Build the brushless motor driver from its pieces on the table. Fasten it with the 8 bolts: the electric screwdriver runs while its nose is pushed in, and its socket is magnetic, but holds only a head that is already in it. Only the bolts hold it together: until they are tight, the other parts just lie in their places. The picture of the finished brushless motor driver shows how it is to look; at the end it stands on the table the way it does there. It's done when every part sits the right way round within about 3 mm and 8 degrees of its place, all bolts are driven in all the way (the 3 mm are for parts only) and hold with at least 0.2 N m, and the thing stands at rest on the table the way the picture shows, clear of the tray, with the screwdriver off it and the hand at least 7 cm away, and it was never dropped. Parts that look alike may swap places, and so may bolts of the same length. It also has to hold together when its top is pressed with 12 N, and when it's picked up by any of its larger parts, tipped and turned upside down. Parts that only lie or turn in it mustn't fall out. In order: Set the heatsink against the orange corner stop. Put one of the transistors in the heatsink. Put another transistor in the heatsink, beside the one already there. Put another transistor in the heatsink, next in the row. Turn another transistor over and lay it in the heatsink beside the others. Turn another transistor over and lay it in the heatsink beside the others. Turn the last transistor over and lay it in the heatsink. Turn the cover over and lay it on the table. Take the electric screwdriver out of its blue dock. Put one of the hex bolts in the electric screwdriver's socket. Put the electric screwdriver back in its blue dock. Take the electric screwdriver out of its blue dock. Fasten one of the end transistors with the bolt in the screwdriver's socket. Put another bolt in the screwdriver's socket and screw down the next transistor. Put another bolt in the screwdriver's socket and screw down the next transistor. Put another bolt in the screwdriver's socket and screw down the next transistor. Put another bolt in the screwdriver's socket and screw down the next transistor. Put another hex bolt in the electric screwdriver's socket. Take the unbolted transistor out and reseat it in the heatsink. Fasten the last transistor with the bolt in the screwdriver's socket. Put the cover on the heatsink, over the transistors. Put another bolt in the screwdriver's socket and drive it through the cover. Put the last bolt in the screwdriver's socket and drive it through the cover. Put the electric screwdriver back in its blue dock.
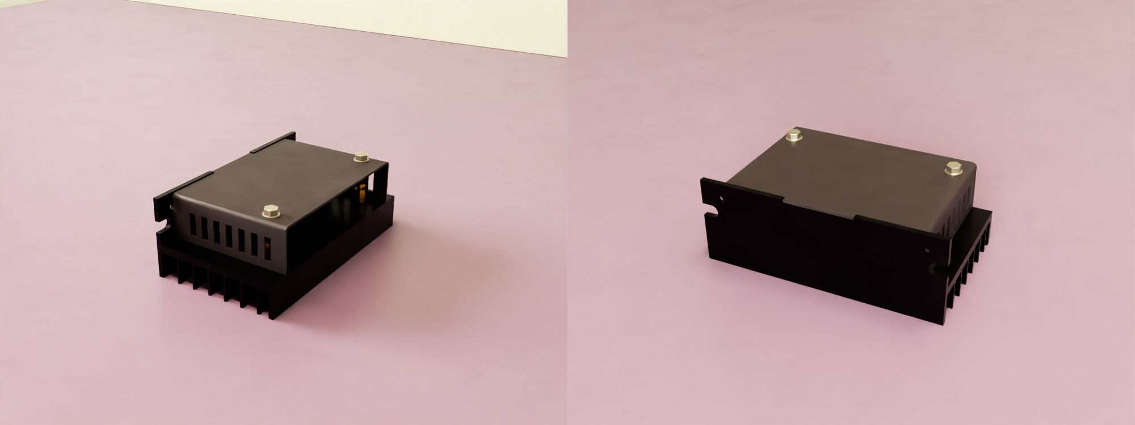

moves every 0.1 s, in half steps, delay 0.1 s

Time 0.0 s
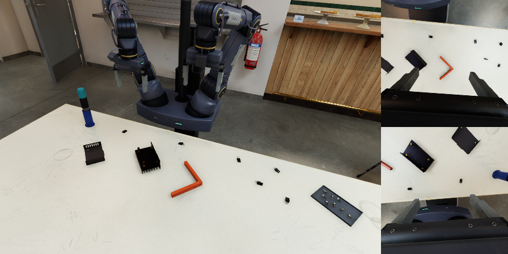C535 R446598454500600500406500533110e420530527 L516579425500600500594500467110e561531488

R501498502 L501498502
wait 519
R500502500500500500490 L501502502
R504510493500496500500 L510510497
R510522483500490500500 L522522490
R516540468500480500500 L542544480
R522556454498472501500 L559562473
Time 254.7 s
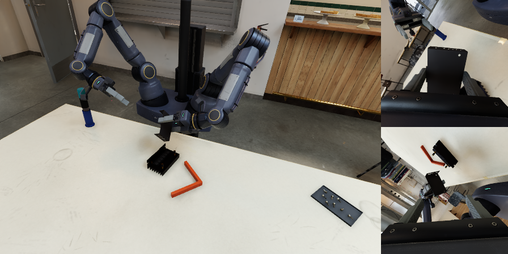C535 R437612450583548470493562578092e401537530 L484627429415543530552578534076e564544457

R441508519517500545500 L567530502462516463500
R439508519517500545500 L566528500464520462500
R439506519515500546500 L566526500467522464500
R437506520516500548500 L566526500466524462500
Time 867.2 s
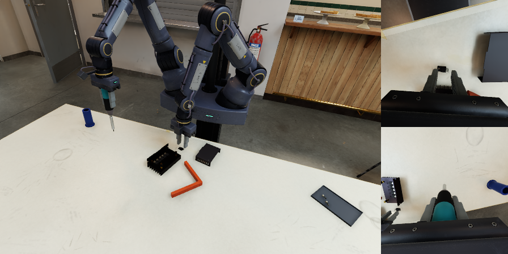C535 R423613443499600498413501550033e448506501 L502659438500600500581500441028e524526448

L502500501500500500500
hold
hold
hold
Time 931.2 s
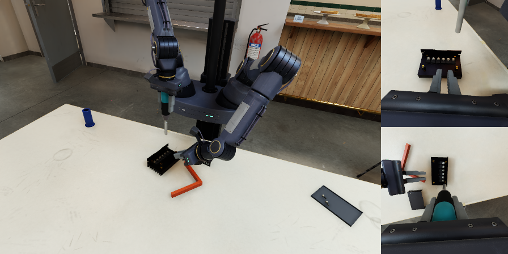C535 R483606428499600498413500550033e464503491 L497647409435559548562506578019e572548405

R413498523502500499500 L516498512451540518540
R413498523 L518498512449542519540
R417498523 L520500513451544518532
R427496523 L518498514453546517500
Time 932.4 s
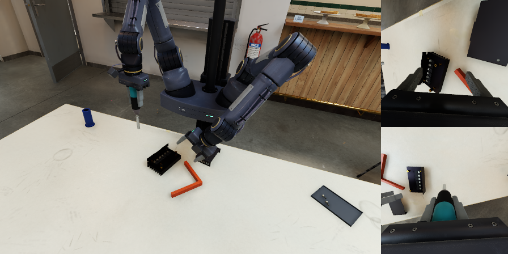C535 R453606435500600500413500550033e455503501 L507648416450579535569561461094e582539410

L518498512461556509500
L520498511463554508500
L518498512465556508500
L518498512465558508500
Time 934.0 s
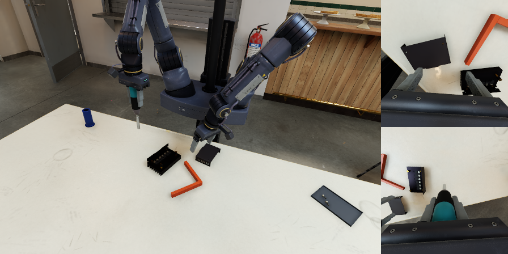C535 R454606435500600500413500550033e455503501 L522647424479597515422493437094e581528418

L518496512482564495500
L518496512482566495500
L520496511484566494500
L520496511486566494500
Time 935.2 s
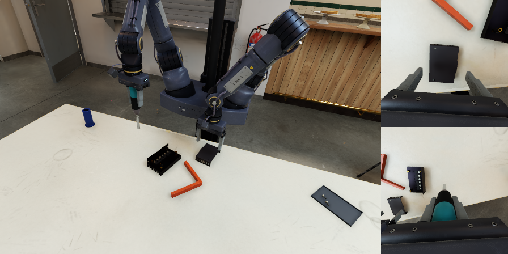C535 R453606435500600500413500550033e455503501 L531648429500600501414500551094e576526419

hold
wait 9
L501502502
L502508501
L502514501
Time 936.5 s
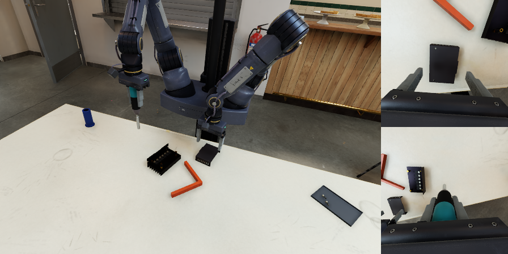C535 R453606435500600500413500550033e455503501 L531649429500600501413500550094e576527419

L502526499
L502534499
L504534499
L502530501
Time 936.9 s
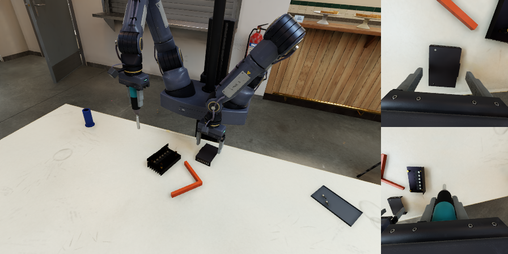C535 R453606435500600500413500550033e455503501 L532654428500600501413500550094e573530416

L502522501
L501512502
L501506502
hold
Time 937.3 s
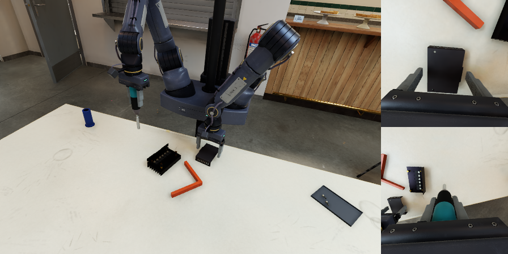C535 R453606435500600500413500550033e455503501 L532659428500600501413500550094e569533414

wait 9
L501500502500500500493
hold
hold
L500498500500500500493
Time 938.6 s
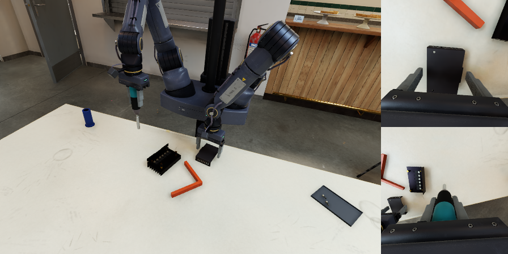C535 R453606435500600500413500550033e455503501 L532660429500600501413500550091e569534414

L501498502500500500493
L502500501498500501493
L502500501498500501493
L501500502500500500493
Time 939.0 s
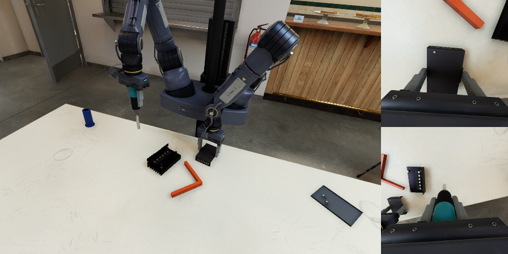C535 R453606435500600500413500550033e455503501 L532660428500600500413500550077e569533414

hold
hold
hold
L501492502
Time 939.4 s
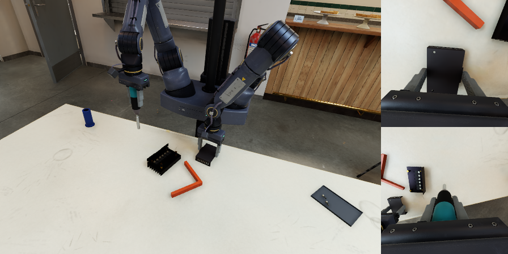C535 R453606435500600500413500550033e455503501 L532660428500600500413500550076e569533414

L501484502
L502468501
L502454501
L502446501
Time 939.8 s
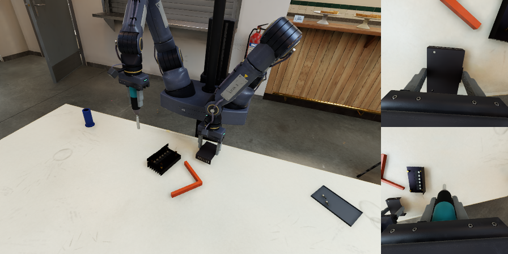C535 R453606435500600500413500550033e455503501 L532657428500600500413500550076e571531416

L503446503
L501454504
L501468504
L501484502
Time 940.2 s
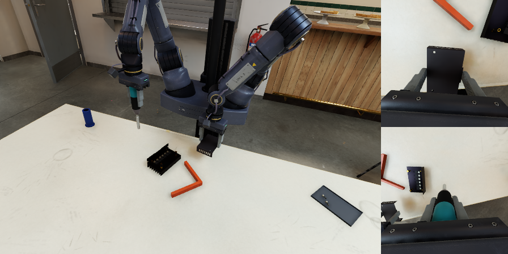C535 R454606435500600500413500550033e455503501 L532645429500600500413500550076e578524421

hold
hold
L501498502
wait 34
R493498504 L489498499
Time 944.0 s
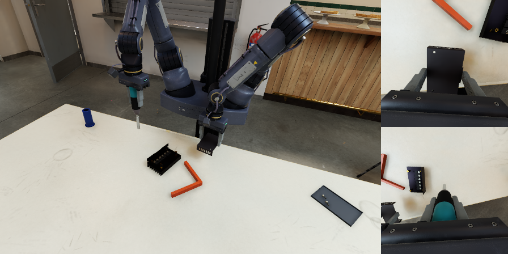C535 R453606435500600500413500550033e455503501 L532644429500600500413500550076e579523422

R482498509 L473498493500502500500
R463498517 L448500486500504500500
R446496523 L426500481500506500500
R435496527 L408500476500506500500
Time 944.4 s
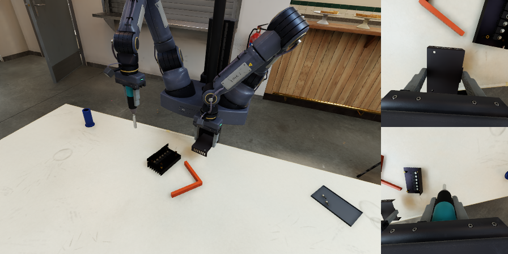C535 R450606436500600500413500550033e454504502 L526644427500600501414500551076e576525420

R434496525 L399500474498506501500
R449496519 L399500474498506501500
R465498514 L397498473501506502500
R483498507 L401498474501506502500
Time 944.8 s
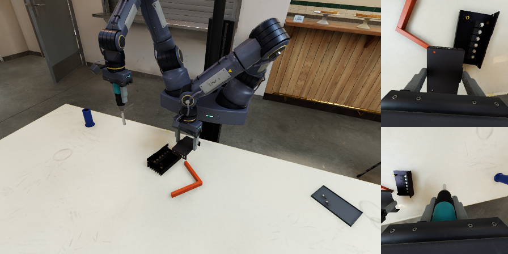C535 R436606441500600500413500550033e452504505 L503645421501600500417500555076e563532416

L408498474499506502500
L428496479498506501500
L453498486
L475498492
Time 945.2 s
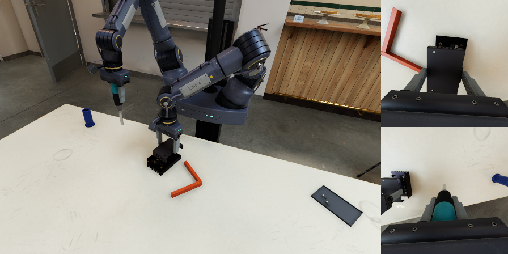C535 R434606442500600500413500550033e452504505 L486644416501600501419500559076e551540414

hold
hold
hold
hold
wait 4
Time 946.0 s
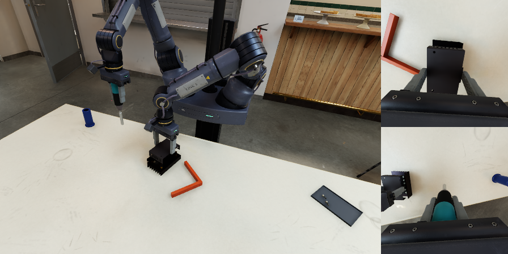C535 R434606442500600500413500550033e452504505 L483645415500600500419500559076e548542414

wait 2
L502500501
L502504501
L502508501
L502508499
L504508499
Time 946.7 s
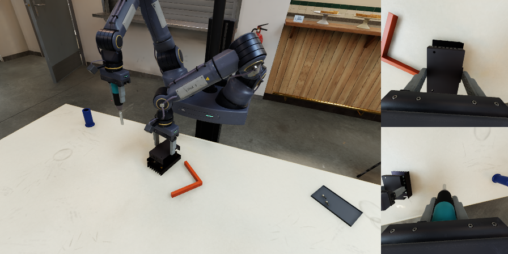C535 R434606442500600500413500550033e452504505 L484646415500600500419500559076e548542414

L504508499501500502500
L502508501
L501508502
L501508502
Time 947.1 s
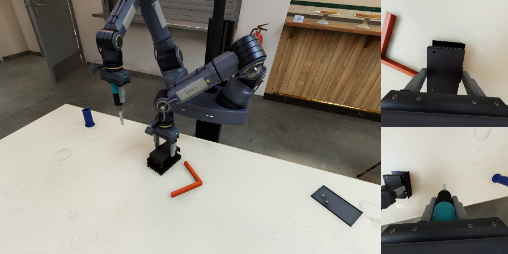C535 R434606442500600500413500550033e452504505 L484648415500600501419499559076e548544413

L501508502
L502508501
L502508501
L502508501
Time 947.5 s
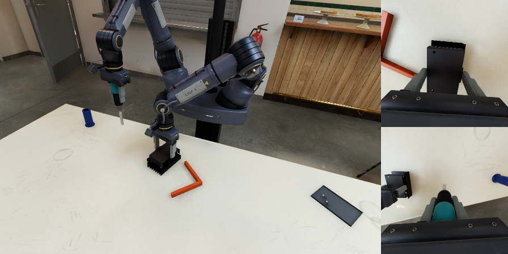C535 R434606442500600500413500550033e452504505 L484650415500600501419499559076e547545413

L500508500
L500508500
L501508502
L501508502
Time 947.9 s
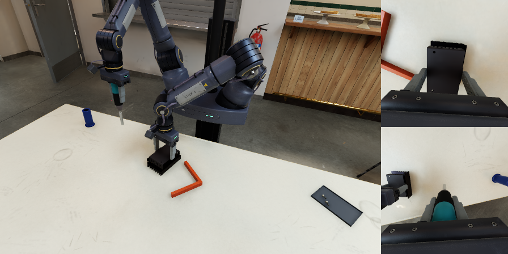C535 R434606442500600500413500550033e452504505 L483652415500600501419499559076e546546413

hold
L502500501
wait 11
L501500502
L501502502
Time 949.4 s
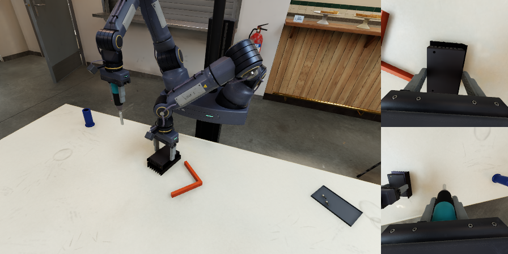C535 R434606442500600500413500550033e452504505 L483653415500600501419499559076e546547412

hold
L502500501
hold
L502500501
hold
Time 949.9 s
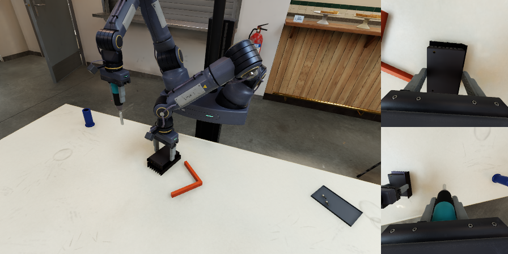C535 R434606442500600500413500550033e452504505 L483654415499600501419499559076e546547412

L502502501
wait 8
L502500501
L503498503
L503496503
L502494501
hold
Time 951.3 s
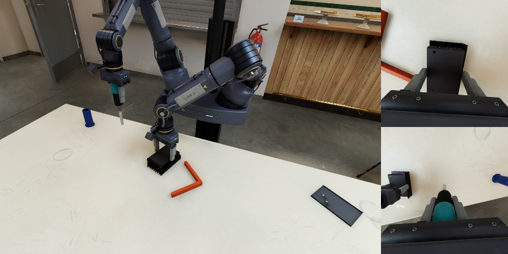C535 R434606442500600500413500550033e452504505 L483654415500600501419499559076e546547412

hold
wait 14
L502500501
hold
L502500501
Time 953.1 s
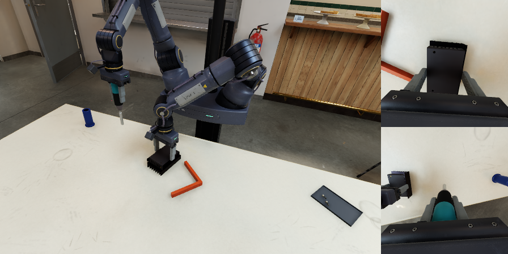C535 R434606442500600500413500550033e452504505 L483654415500600501419499559076e546547412

L501500502
hold
L502500501
hold
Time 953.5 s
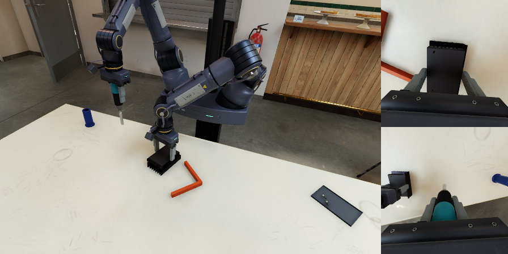C535 R434606442500600500413500550033e452504505 L483654415500600501419499559076e545547412

hold
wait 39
L502500501500500500514
L502500501500500500512
hold
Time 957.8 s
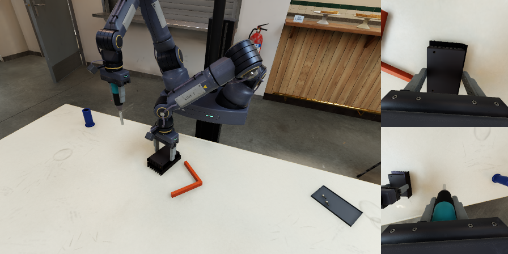C535 R434606442500600500413500550033e452504505 L483654415499600501419499559076e546547412

hold
hold
L500496500
L502492499
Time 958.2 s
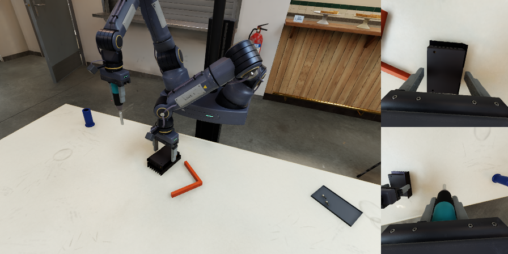C535 R434606442500600500413500550033e452504505 L483654415499600501419499559088e546547412

L502484499
L502472501
L501462502
L501452504
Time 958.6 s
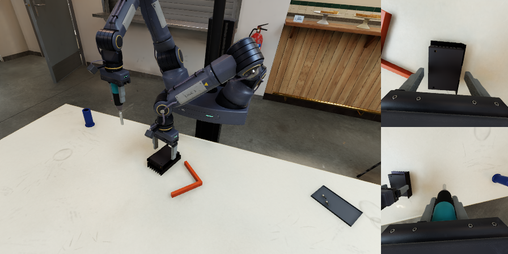C535 R434606442500600500413500550033e452504505 L483651415499600501419499559088e547546413

L501456502
L501468502
L502482501
hold
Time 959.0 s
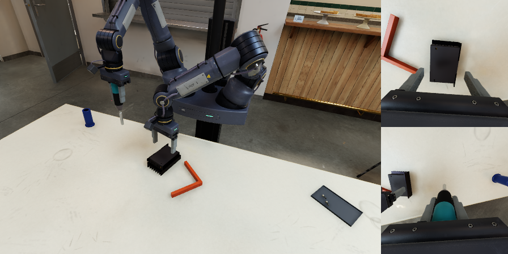C535 R434606442500600500413500550033e452504505 L483643415499600501419499559088e549541414

hold
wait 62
R504496501 L504498499498498501460
R512496492 L515498496498490499460
R526496482 L531500491498480499460
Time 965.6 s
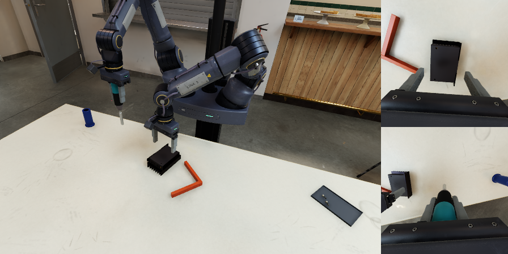C535 R434606442500600500413500550033e452504505 L483642415499600501419499559088e549540414

R548498464 L553504483498462501500
R568498446498500501500 L575504477496448501460
R580500438 L590502473494438502460
R588500436498500501500 L598502472494434500463e555466510
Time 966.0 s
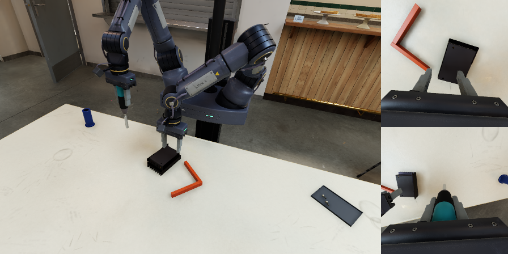C535 R443606434500600500413500550033e453504500 L493643412500600498407500537048e555536415

R586500436 L598504472494434502500
R587498434498500501500 L600506470494432502500
R587496434 L598506472492430502500
R585496434498500501500 L597504475493432504500
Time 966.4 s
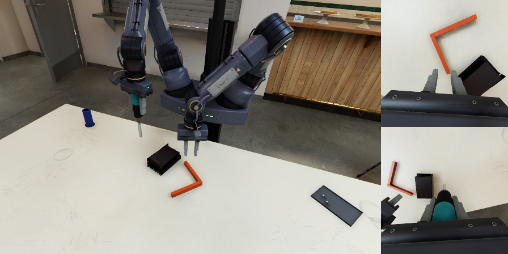C535 R460607420499600499413500550033e458506488 L513644405500600494401500489020e566529418

R578496437 L593502476493434504500
R574496438 L596502473493432504500
R555496453498500501500 L594504471493432506500
R536496471 L594504473493432506500
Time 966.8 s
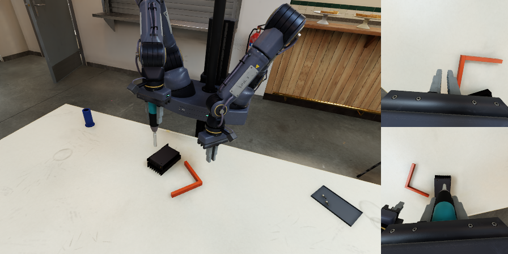C535 R477606407499600499413500550033e466510475 L533645400501599489418495444011e574523423

R516496489 L591502476493434506500
L591502476492434508500
L592504474492434508500
L593504470492434508500
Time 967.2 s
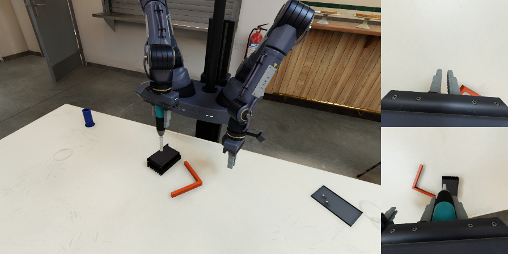C535 R482606402499600498413500550033e469511472 L552646394502599485454488412011e581519426

L593504470492434508500
L597502468491432511500
L596504471491434511500
L594506473491436513500
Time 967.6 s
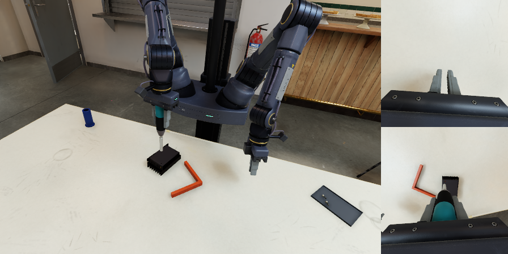C535 R482606402499600498413500550033e469511472 L572647387503598481502481402011e588519428

L594506473491434513500
L594506471491434513500
L594504471491434513500
L594502471492436515500
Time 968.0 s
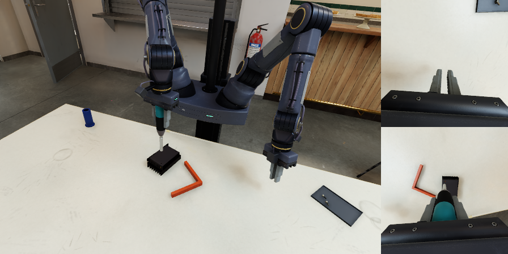C535 R482606402499600498413500550033e469511472 L592649381504597476548477415011e596521428

L594500471490436515500
L594502473490434517500
L590502474490436517500
L595502475490436517500
